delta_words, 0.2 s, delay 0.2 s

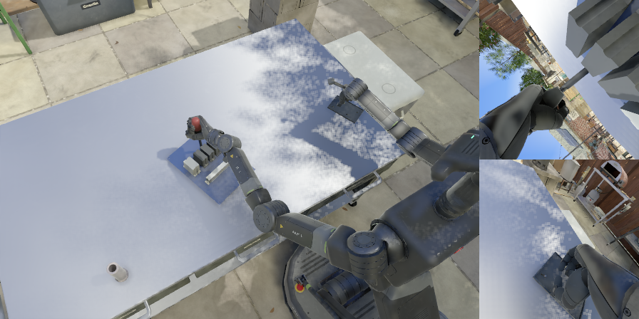R 519 1202 1012, -10 99 -2, 40 6 91, 2, tips 17 34 106, 18 60 107, 6 43 74, -10 40 66, -21 39 59. L -179 1097 755, -99 16 0, -3 -19 -98, 0, tips 35 -63 103, 20 -36 70, 6 -35 70, -9 -30 65, -21 -29 64. Base. Camera 1244, 4 87 50, 100 -4 0

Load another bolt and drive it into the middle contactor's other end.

R right 0t500500500i500500500m500500500r500500500l500500500 L down 6 near 1 tipleft 1t499497499i502493486m500490487r499488491l500488484 B500500500
